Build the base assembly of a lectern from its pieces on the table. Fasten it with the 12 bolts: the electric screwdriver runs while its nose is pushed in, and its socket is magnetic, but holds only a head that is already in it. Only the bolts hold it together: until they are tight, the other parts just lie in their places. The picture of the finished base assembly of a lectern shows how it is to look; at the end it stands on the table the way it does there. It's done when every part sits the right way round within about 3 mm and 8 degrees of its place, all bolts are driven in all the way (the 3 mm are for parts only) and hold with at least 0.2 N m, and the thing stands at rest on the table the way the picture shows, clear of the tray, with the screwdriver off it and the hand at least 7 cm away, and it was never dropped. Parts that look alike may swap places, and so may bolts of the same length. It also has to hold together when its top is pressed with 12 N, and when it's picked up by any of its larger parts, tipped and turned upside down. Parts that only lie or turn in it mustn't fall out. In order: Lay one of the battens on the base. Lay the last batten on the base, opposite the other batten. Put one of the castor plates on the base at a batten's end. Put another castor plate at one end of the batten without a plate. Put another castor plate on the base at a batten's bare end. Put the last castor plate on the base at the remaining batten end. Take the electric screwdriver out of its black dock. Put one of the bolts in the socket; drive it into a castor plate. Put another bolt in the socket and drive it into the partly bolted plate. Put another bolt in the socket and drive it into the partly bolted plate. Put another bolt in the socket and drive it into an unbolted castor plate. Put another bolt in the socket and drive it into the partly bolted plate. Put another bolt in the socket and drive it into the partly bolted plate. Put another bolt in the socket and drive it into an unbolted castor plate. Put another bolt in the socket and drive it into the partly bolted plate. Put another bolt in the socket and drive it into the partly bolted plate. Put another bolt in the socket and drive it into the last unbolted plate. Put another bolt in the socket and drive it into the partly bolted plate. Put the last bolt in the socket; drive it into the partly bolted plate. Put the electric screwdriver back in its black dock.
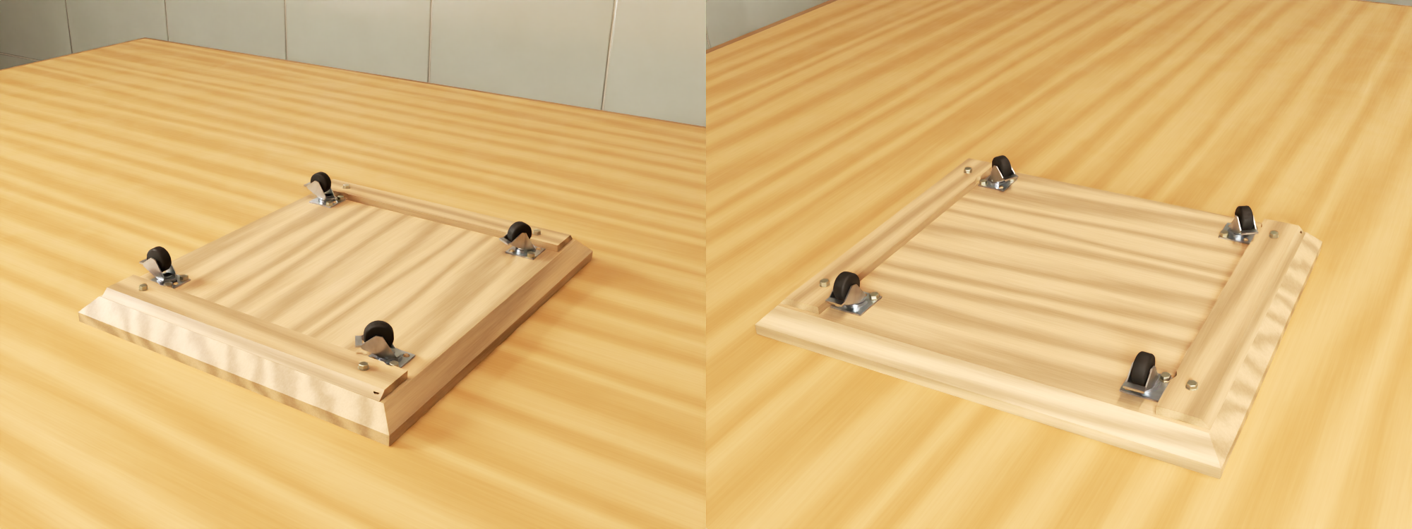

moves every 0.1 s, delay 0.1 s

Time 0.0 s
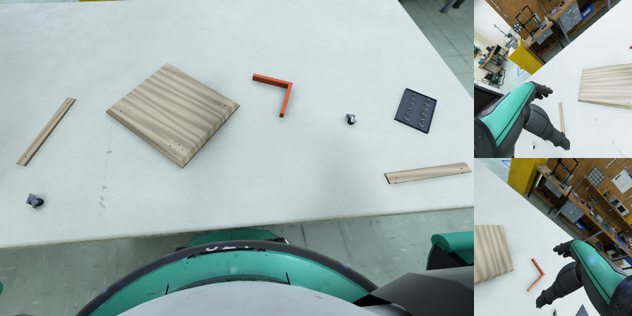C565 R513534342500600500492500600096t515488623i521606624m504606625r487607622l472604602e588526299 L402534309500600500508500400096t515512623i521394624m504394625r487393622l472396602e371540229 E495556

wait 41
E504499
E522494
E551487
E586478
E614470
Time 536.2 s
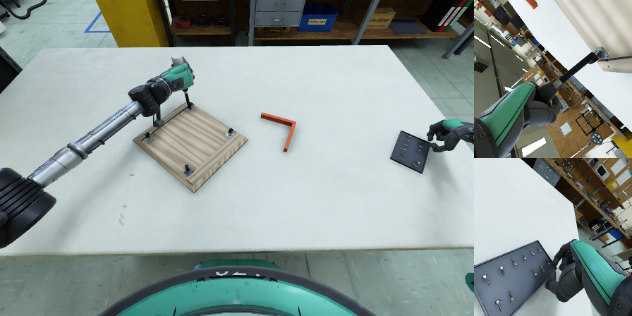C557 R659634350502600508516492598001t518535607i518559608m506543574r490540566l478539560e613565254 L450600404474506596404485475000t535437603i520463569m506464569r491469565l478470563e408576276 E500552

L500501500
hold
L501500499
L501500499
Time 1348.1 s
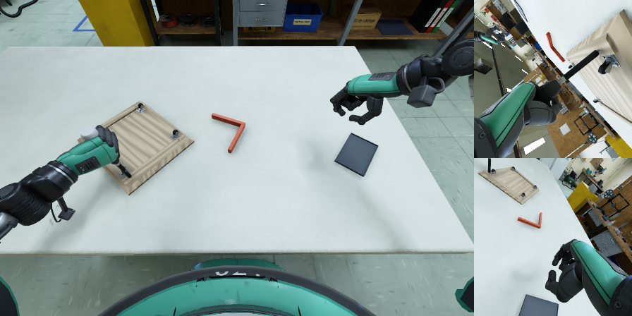C557 R566592338500600500430500571003t517534606i518560608m506544574r490540566l478539559e608575249 L414598333474511596404486475000t534436602i520461566m505463567r491466562l478467559e384565203 E500552

L500498500r498492494
hold
hold
Li500493490
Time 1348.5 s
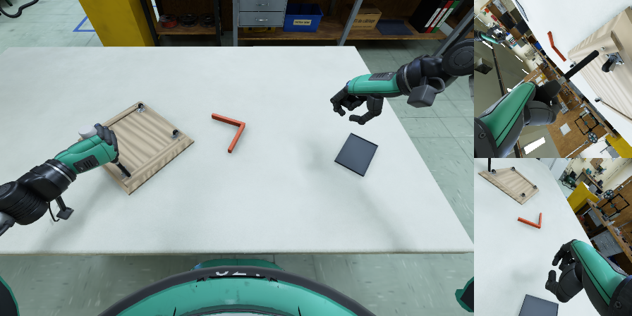C557 R566592338500600500430500571003t517534606i518560608m506544574r490540566l478539559e607575249 L414598333474511596404486475000t534436602i520461566m506463566r490466562l478468559e384565203 E500552

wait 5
Lr499492494
hold
Ll500493489
hold
Lr500492493
hold
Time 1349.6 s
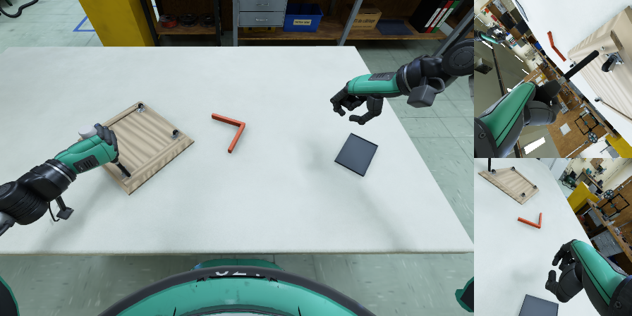C557 R566592338500600500430500571003t517534606i518560608m506544574r490540566l478539559e607576249 L414598333474511596404486475000t534436602i520461566m506463566r490466562l478468559e384565203 E500552

Ll501493490
hold
hold
hold
Lr499492494
hold
hold
hold
Lr498492494
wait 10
Lr499491495
hold
hold
hold
hold
hold
Lm500492495
Lr500492494
hold
hold
hold
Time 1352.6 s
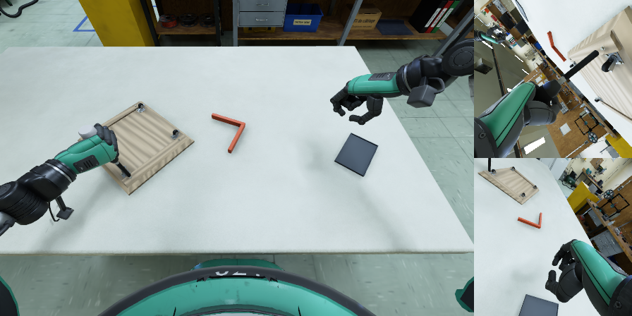C557 R566592338500600500430500571003t517534606i518560608m506544574r490540566l478539559e607576249 L414598333474511596404486475000t534436602i520461566m505463566r491466562l478468559e384565203 E500552

Lr499492494
hold
Lm499492495
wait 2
Lr498492494
hold
L500493499l500493491
L500483499
L501472501500501500500
L501463503500503500500l501493490
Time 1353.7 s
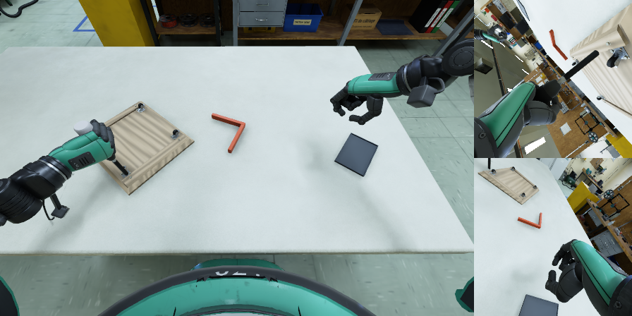C557 R566592338500600500430500571003t517534606i518560608m506544574r490540566l478539559e607576249 L414591333474510596404486476000t534436602i520461566m505463567r490466562l478468559e381560203 E500552

L501461510500509500500
L502463519501516500500
L502464520502520500500
L503465515502522500500m500492494e491490523
